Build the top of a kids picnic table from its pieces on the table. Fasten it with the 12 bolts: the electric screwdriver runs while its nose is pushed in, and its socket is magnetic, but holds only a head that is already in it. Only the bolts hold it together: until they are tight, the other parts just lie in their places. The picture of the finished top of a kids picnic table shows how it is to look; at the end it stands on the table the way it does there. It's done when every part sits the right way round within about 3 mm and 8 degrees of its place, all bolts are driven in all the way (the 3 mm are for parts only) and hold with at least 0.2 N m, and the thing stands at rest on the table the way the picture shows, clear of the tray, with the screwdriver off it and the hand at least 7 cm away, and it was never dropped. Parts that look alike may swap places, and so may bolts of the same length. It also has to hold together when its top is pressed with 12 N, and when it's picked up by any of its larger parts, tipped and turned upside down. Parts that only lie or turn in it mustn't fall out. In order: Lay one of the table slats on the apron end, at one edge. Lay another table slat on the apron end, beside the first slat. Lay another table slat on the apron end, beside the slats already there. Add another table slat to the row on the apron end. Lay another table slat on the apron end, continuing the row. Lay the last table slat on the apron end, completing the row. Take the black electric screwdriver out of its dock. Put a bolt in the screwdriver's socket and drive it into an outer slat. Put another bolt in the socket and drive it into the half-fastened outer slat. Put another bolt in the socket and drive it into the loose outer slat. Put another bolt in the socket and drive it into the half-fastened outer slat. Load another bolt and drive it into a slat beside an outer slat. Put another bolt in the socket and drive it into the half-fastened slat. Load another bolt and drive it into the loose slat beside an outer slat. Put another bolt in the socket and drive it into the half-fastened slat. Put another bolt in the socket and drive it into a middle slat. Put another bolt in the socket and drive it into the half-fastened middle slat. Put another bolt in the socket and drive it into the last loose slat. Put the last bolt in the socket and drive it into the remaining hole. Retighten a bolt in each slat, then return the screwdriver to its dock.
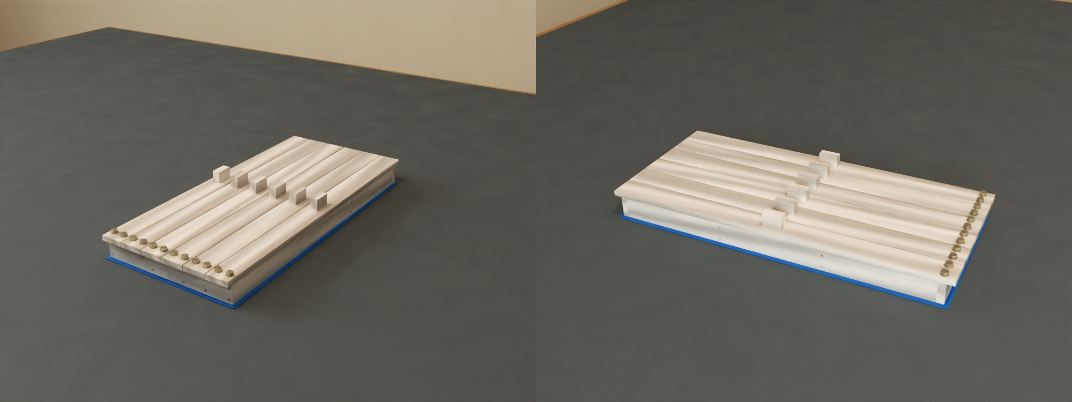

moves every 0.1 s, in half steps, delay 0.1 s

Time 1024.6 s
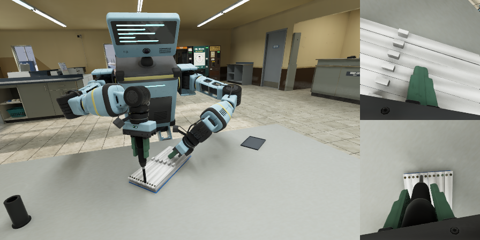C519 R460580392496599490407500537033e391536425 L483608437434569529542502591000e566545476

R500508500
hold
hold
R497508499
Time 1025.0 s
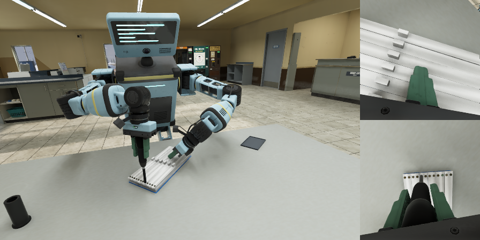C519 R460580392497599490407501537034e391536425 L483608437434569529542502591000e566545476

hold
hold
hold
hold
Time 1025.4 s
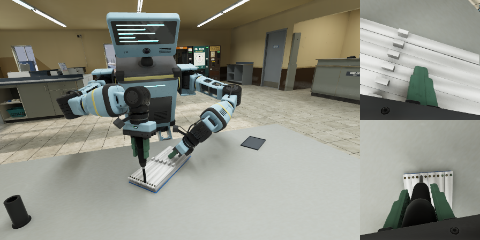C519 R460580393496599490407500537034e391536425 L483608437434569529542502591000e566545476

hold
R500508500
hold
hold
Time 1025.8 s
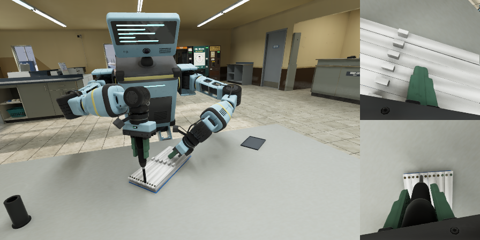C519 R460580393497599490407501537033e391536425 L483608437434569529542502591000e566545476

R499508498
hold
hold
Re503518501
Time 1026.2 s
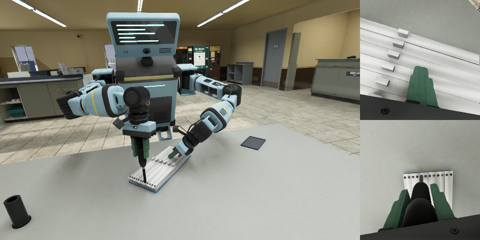C519 R460580393497599490407500537034e391536425 L483608437434569529542502591000e566545476

Le501494497
hold
hold
hold
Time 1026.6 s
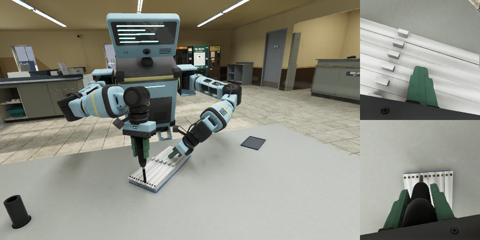C519 R460580392497599490407501537034e391538425 L483608437434569529542502591000e566544476

hold
hold
hold
R500500500
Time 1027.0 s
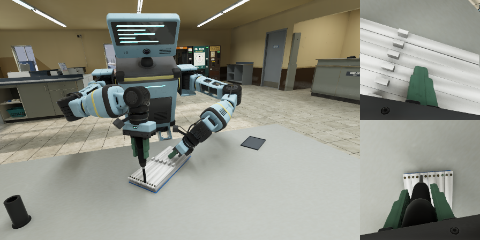C519 R460580392497599490407500537034e391538425 L483608437434569529542502591000e566544476

R499494498
R504490495
R511488491
R523488487 L503498501
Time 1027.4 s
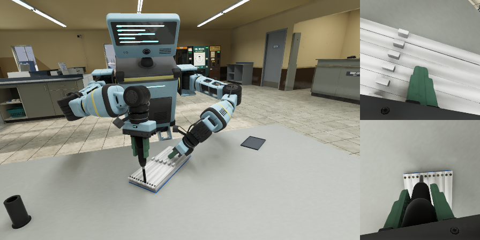C519 R460579392496600491407499537034e392538425 L483608437434569529542502591000e566544476

R531492485 L508494498
R520502491 L517492490
R507504496 L525496484
R502504499 L518504487
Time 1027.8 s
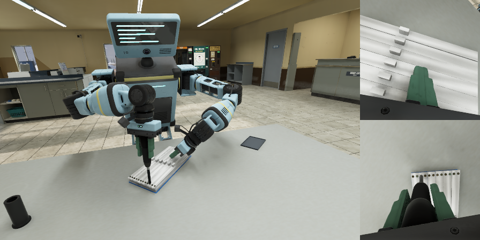C519 R465579390496599490407500537034e397536425 L485607436434569529542502591000e567543476

L510508494
R500502500 L503508498
L502506499
hold
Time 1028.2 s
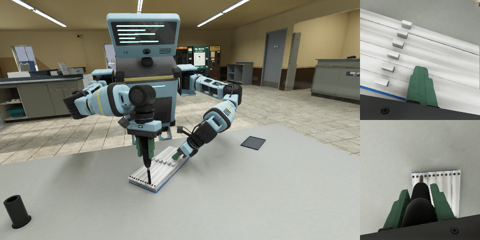C519 R465579389496599490407500537034e397536425 L487608434434569529542502591000e567544477

L500506500
hold
hold
hold
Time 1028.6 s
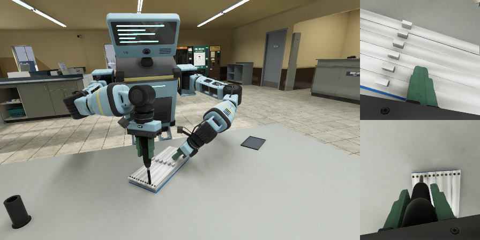C519 R465579390496599490407500537034e397537425 L487608434434569529542502591000e567544477

hold
hold
hold
hold
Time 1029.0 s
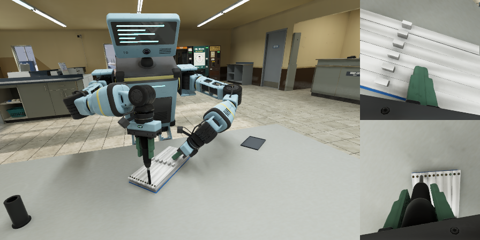C519 R465579390496599490407500537034e397537425 L487608434434569529542502591000e567544477

hold
hold
hold
hold
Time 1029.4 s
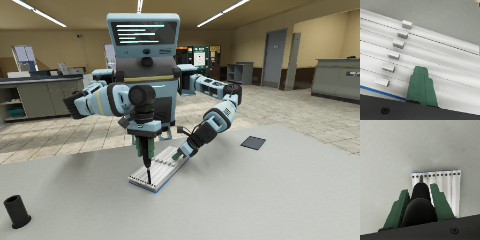C519 R465579390496599490407500537034e397537425 L487608434434569529542502591000e567544477

hold
hold
hold
R499504498
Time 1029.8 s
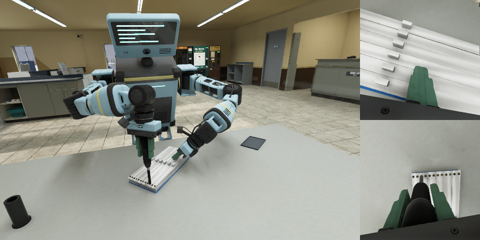C519 R465579390496599490407500537034e397537425 L487608434434569529542502591000e567544477

R499506498
hold
R500506500
R500508500
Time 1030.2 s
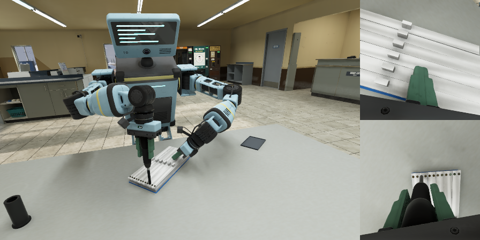C519 R465579389497599490407500537034e397537425 L487608434434569529542502591000e567544477

hold
hold
hold
hold
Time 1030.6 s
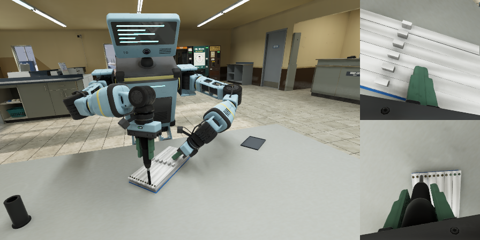C519 R465580390496599490407500537034e397537425 L487608434434569529542502591000e567544477

R499506498
hold
R500506500
R500506500
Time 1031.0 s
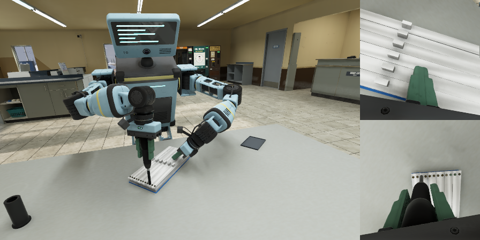C519 R465580389497599490407501537034e397537425 L487608434434569529542502591000e567544477

R500508500
hold
hold
hold
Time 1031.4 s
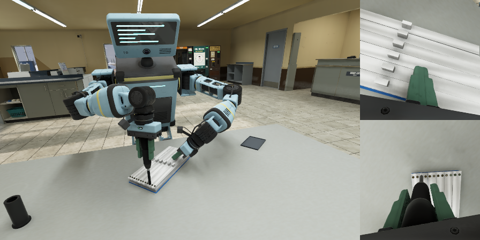C519 R465580389497599490407501537034e397537425 L487608434434569529542502591000e567544477

hold
hold
hold
hold
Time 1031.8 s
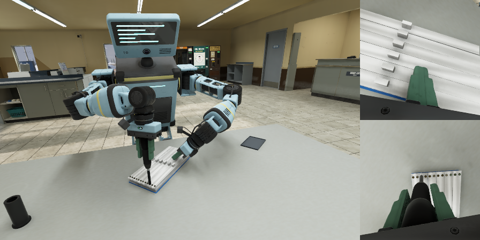C519 R465580389497599490407501537034e397537425 L487608434434569529542502591000e567544477

hold
hold
hold
hold
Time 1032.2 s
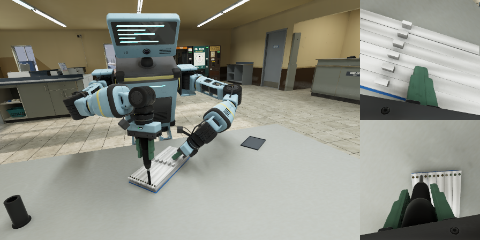C519 R465580389497599490407501537034e397537425 L487608434434569529542502591000e567544477

hold
hold
hold
hold
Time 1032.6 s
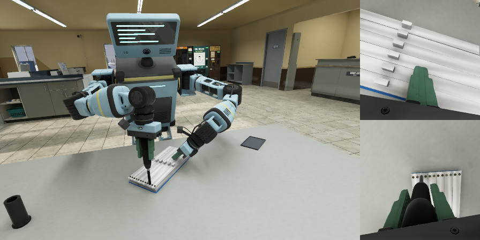C519 R465580389497599490407501537034e397537425 L487608434434569529542502591000e567544477

R500504500
R500498500
R503492498
R510490494
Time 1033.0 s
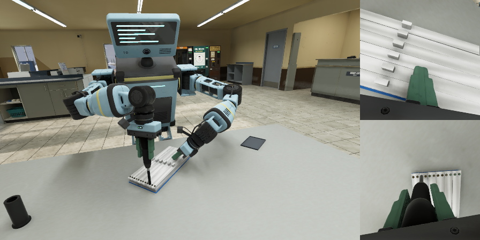C519 R465579389496599490407500537034e397537425 L487608434434569529542502591000e567544477

R517488490 L503502501
R526486485 L506498499
R528490484 L510494494
R521496488 L521494488
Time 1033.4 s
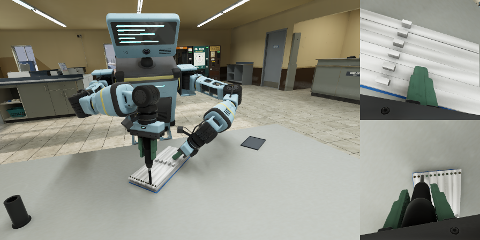C519 R468578388494600492407498537034e402535426 L488608434434569529542502591000e567544477

R506504494 L526500485
R501502497499500498500 L517504490
L507506496
L503508498
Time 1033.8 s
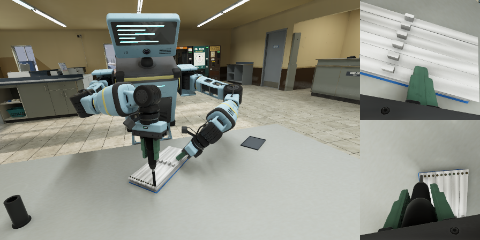C519 R470579386497599490407501537034e404535426 L492608432434569529542502591000e567544477

L500506500
hold
hold
hold
